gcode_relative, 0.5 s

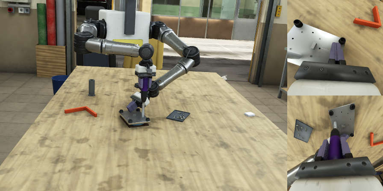R 574 -79 207, 0 1 -100, -5 -100 -1, 32. L 490 -120 51, 19 -83 -53, -98 -22 0, 0. Base. Camera 1943 -690 633, -87 39 -31, 39 92 6

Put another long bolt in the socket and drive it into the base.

T1 G91 G1 X0.4 Y0.0 Z9.3 A0.0 B0.0 C0.0 S0.0
T2 G91 G1 X0.0 Y0.0 Z0.0 A0.0 B0.0 C0.0 S4.6
